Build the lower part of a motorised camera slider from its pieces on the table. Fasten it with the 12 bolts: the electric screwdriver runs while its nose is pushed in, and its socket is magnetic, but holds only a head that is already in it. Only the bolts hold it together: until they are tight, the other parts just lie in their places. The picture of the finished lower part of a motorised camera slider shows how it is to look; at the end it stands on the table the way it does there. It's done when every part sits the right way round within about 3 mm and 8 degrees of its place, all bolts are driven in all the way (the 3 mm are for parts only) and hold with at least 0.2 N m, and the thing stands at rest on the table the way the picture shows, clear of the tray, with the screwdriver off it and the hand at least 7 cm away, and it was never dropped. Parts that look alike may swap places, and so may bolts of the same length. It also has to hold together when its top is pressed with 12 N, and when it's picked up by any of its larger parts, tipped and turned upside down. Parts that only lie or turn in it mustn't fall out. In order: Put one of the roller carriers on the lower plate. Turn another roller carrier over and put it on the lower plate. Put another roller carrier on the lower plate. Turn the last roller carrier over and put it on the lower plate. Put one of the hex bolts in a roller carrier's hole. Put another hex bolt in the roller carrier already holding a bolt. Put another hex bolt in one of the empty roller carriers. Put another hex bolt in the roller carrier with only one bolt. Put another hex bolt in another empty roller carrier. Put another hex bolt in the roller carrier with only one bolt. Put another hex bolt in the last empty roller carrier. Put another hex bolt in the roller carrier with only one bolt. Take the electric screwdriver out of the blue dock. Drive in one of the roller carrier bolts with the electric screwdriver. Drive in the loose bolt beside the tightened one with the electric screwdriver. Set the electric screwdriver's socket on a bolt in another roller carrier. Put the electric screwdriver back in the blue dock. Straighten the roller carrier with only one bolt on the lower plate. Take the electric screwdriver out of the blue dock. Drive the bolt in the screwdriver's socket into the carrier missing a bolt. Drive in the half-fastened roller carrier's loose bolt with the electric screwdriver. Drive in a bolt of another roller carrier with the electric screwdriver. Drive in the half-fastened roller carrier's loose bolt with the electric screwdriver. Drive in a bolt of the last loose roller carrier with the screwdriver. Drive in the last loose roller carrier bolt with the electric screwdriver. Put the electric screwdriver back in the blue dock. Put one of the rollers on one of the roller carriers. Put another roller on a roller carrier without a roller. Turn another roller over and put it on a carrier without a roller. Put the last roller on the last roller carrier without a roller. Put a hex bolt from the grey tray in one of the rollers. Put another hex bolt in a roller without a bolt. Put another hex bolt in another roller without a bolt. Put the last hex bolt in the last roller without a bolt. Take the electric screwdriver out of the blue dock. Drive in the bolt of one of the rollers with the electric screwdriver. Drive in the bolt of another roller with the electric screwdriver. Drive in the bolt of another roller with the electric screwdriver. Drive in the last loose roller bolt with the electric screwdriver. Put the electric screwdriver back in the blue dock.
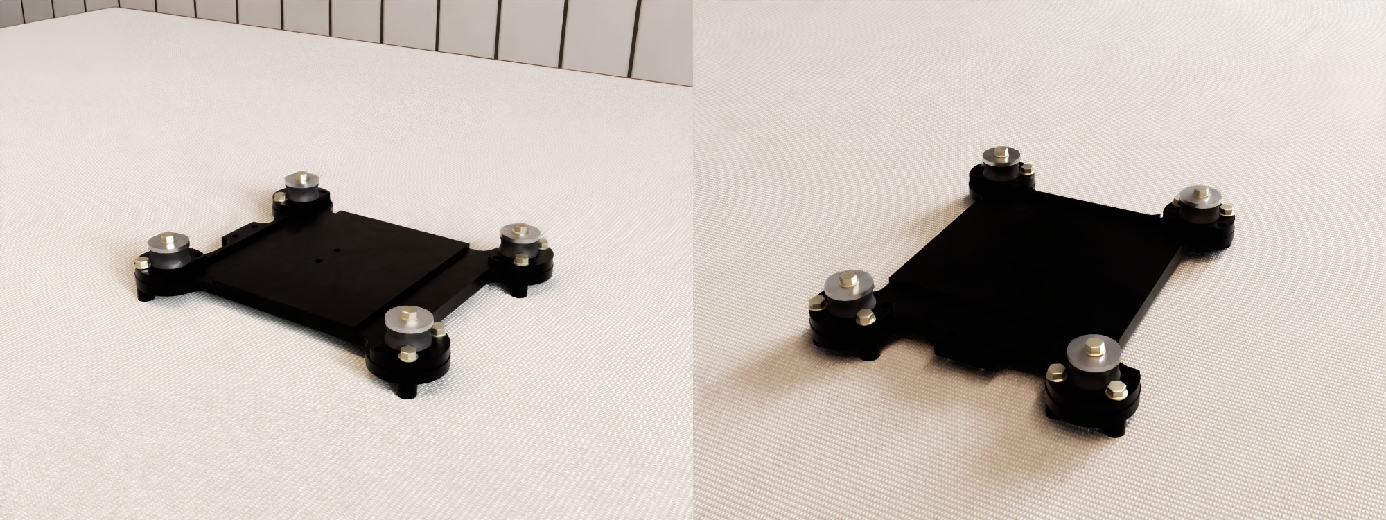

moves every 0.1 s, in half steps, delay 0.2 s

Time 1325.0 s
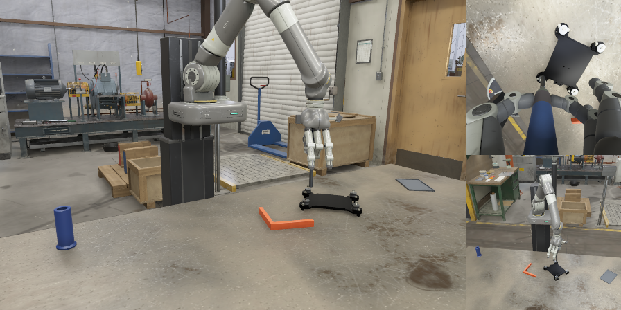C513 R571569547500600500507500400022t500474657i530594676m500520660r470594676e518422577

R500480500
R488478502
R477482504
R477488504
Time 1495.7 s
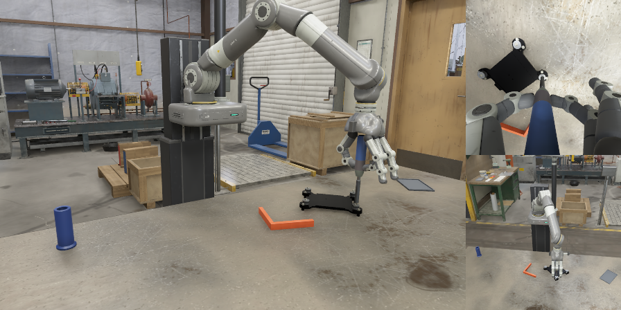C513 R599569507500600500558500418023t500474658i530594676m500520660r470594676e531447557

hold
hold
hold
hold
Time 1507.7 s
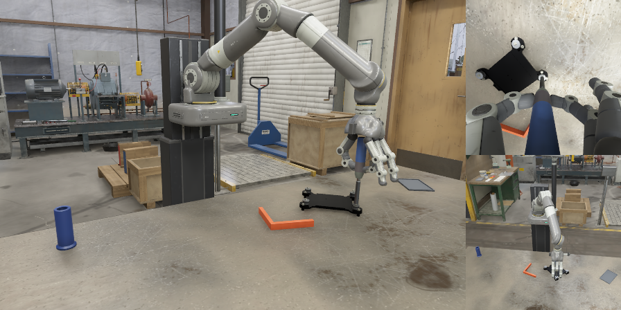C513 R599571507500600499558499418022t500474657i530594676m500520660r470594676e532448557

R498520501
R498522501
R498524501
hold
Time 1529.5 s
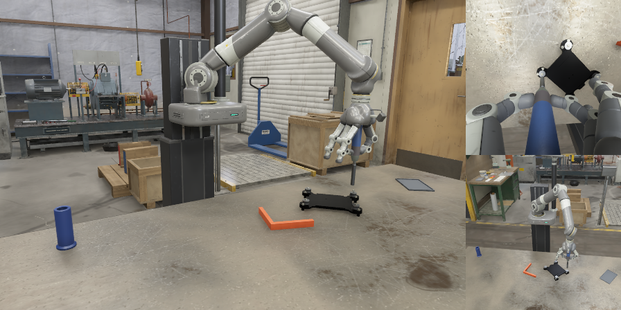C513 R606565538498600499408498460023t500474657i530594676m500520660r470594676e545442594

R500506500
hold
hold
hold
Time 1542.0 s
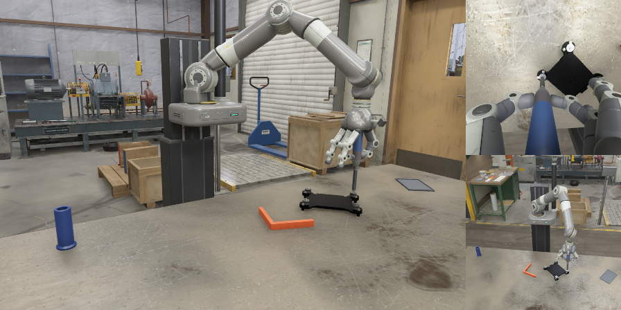C513 R607568538499600499408498460023t500474657i530594676m500520660r470594676e546444593

hold
hold
hold
hold
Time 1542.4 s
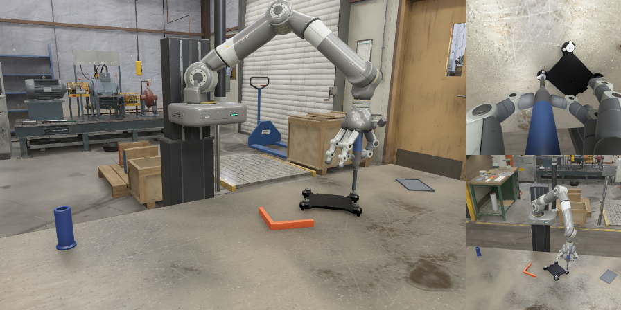C513 R607568538499600499408498460023t500474657i530594676m500520660r470594676e546444593

hold
hold
hold
hold
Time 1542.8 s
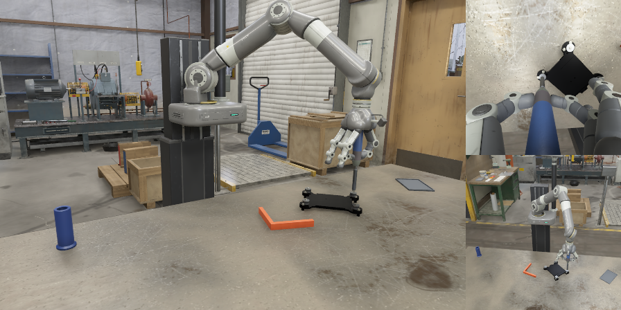C513 R607568538499600499408498460023t500474657i530594676m500520660r470594676e546444593

hold
hold
hold
hold
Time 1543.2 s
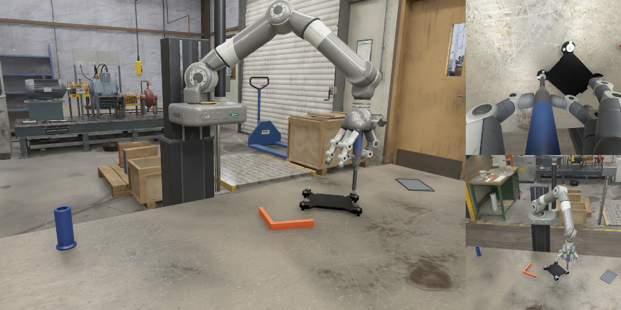C513 R607568538499600499408498460023t500474657i530594676m500520660r470594676e546444593

hold
hold
hold
hold
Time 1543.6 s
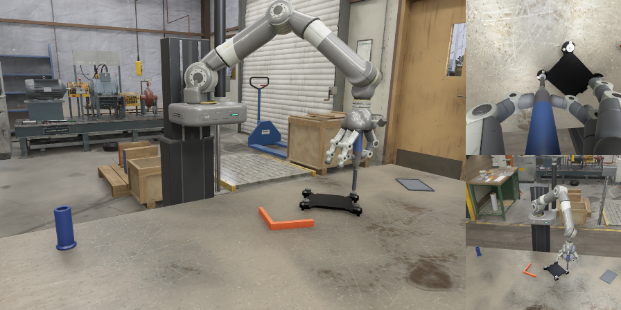C513 R607568538499600499408498460023t500474657i530594676m500520660r470594676e546444593

hold
hold
hold
hold
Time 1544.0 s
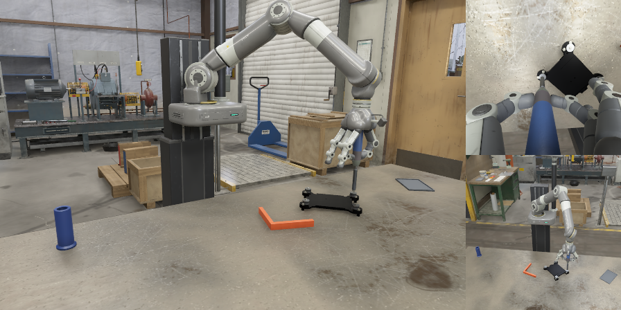C513 R607568538499600499408498460023t500474657i530594676m500520660r470594676e546444593

hold
hold
hold
hold
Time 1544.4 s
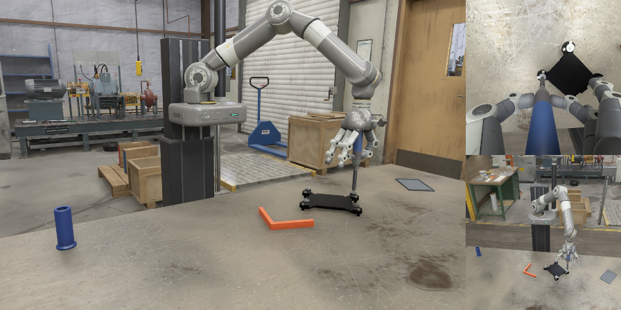C513 R607568538499600499408498460023t500474657i530594676m500520660r470594676e546444593

hold
hold
hold
hold
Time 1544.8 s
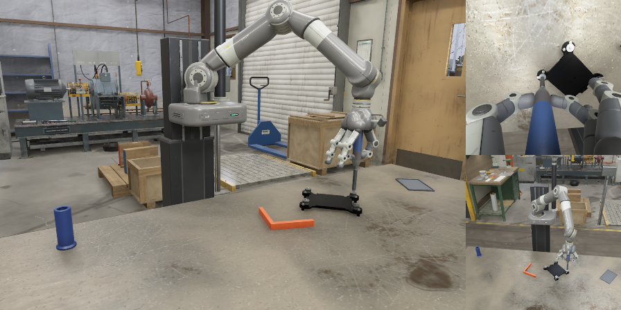C513 R607568538499600499408498460023t500474657i530594676m500520660r470594676e546444593

hold
hold
hold
hold
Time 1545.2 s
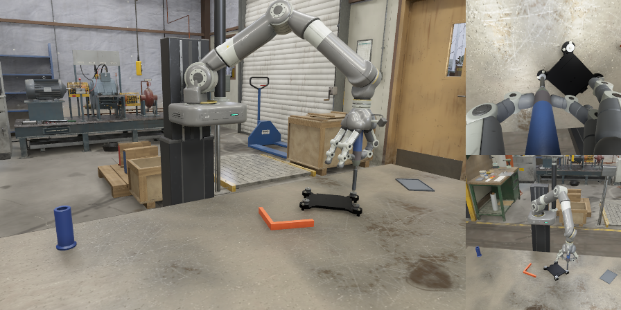C513 R607568538499600499408498460023t500474657i530594676m500520660r470594676e546444593

hold
hold
hold
hold
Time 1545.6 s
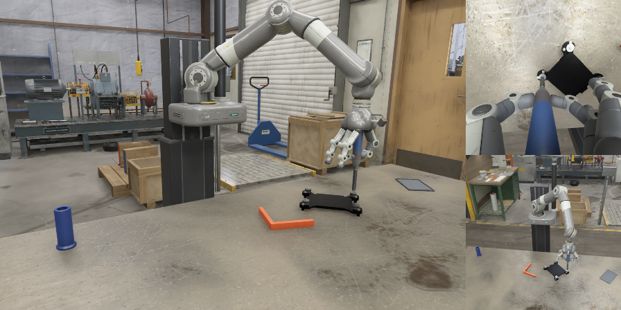C513 R607568538499600499408498460023t500474657i530594676m500520660r470594676e546444593

hold
hold
hold
hold
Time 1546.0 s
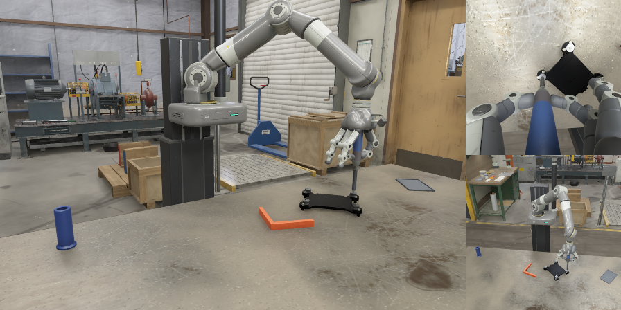C513 R607568538499600499408498460023t500474657i530594676m500520660r470594676e546444593

hold
hold
hold
hold
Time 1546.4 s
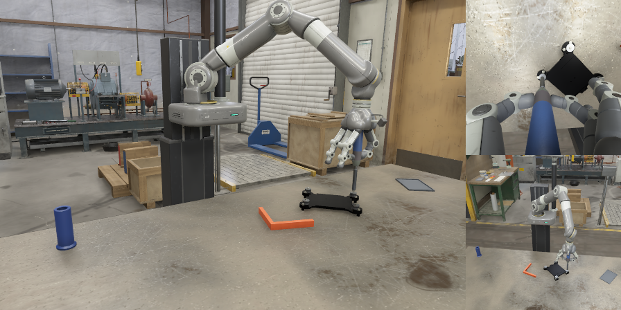C513 R607568538499600499408498460023t500474657i530594676m500520660r470594676e546444593

hold
hold
hold
hold
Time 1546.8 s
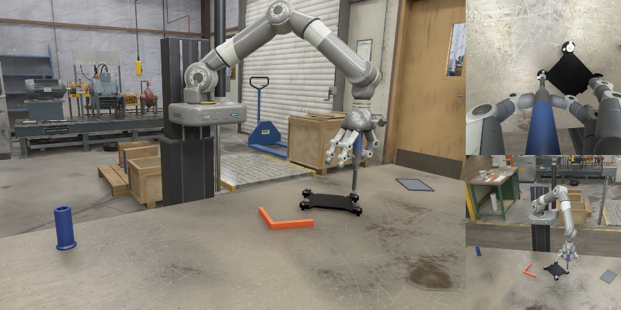C513 R607568538499600499408498460023t500474657i530594676m500520660r470594676e546444593

hold
hold
hold
hold
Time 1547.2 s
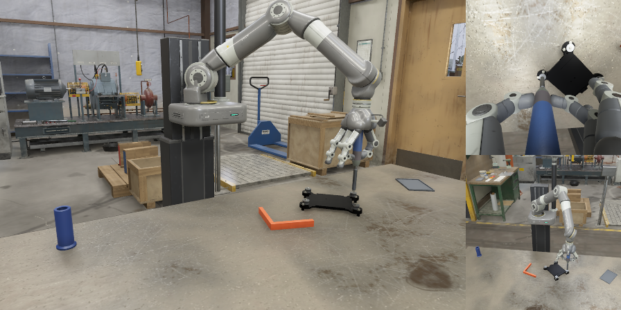C513 R607568538499600499408498460023t500474657i530594676m500520660r470594676e546444593

hold
hold
hold
hold
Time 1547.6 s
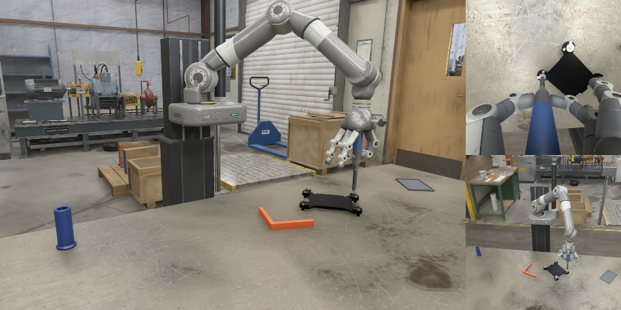C513 R607568538499600499408498460023t500474657i530594676m500520660r470594676e546444593

R497500500
hold
hold
hold
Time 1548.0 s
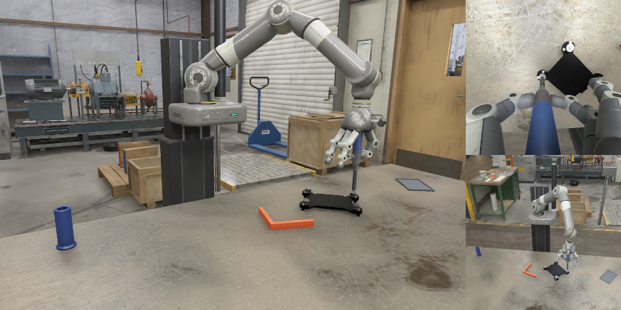C513 R606568538499600499408498460022t500474657i530594676m500520660r470594676e546444593

hold
hold
hold
hold
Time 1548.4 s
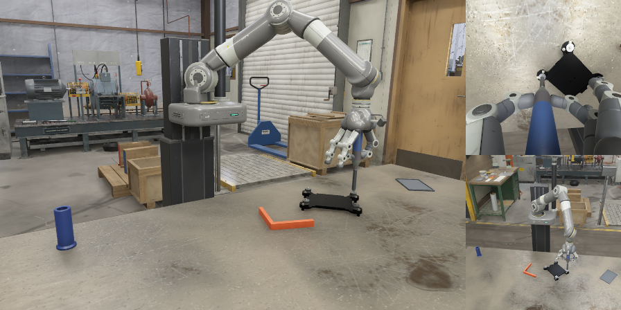C513 R606568538499600499408498460022t500474657i530594676m500520660r470594676e546444593

hold
hold
hold
hold
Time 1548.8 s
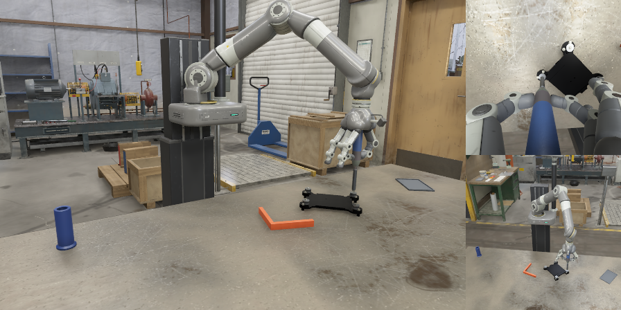C513 R606568538499600499408498460022t500474657i530594676m500520660r470594676e546444593

hold
hold
hold
hold
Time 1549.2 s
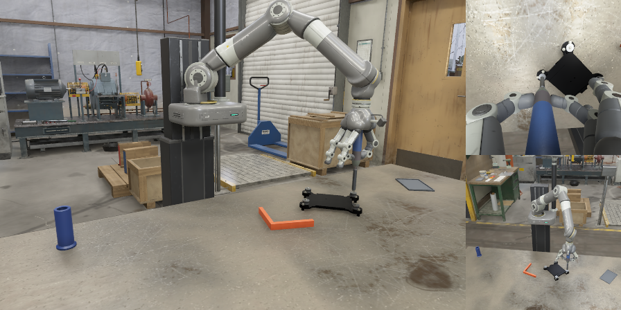C513 R606568538499600499408498460022t500474657i530594676m500520660r470594676e546444593

hold
hold
hold
hold
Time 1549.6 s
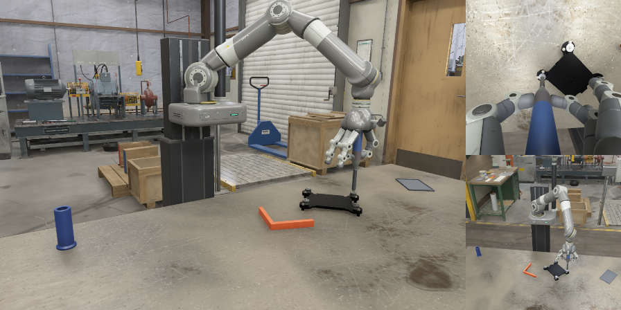C513 R606568538499600499408498460022t500474657i530594676m500520660r470594676e546444593

hold
hold
hold
hold
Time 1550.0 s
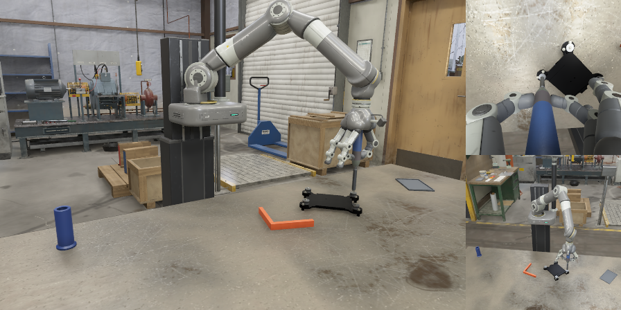C513 R606568538499600499408498460022t500474657i530594676m500520660r470594676e546444593

hold
hold
hold
hold
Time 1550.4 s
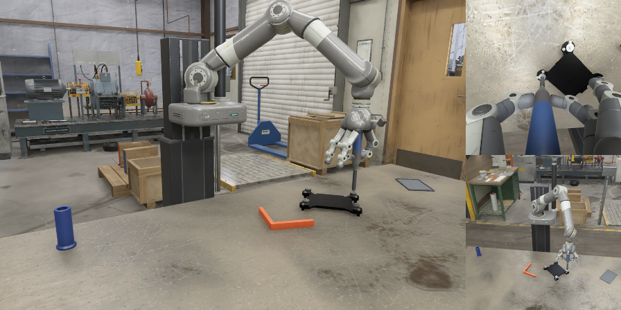C513 R606568538499600499408498460022t500474657i530594676m500520660r470594676e546444593

hold
hold
hold
hold
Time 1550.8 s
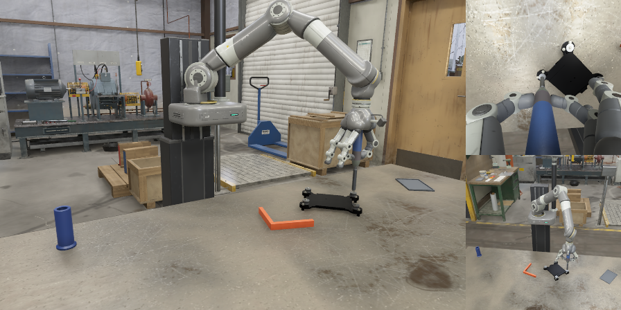C513 R606568538499600499408498460022t500474657i530594676m500520660r470594676e546444593

hold
hold
hold
hold
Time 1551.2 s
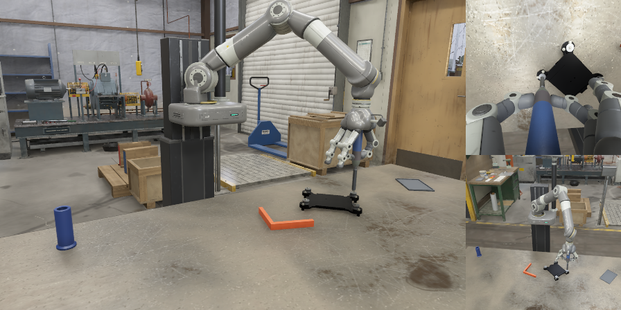C513 R606568538499600499408498460022t500474657i530594676m500520660r470594676e546444593

hold
hold
hold
hold
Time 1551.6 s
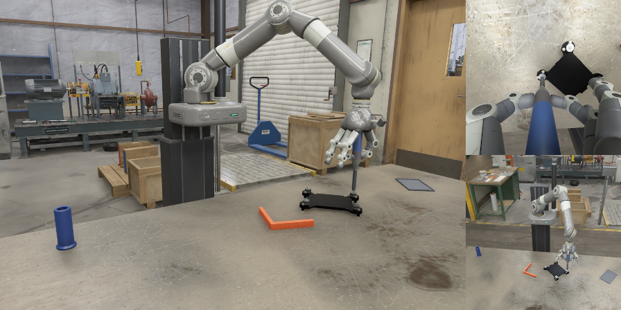C513 R606568538499600499408498460022t500474657i530594676m500520660r470594676e546444593

hold
hold
hold
hold
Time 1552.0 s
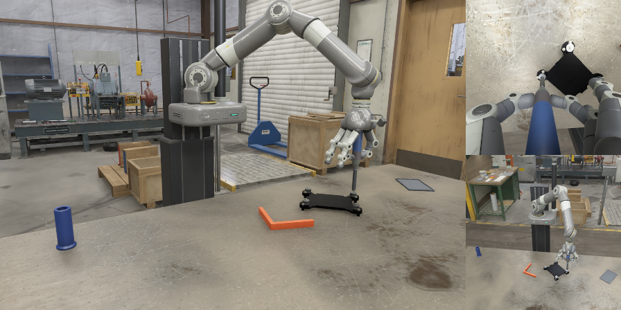C513 R606568538499600499408498460022t500474657i530594676m500520660r470594676e546444593

hold
hold
hold
hold
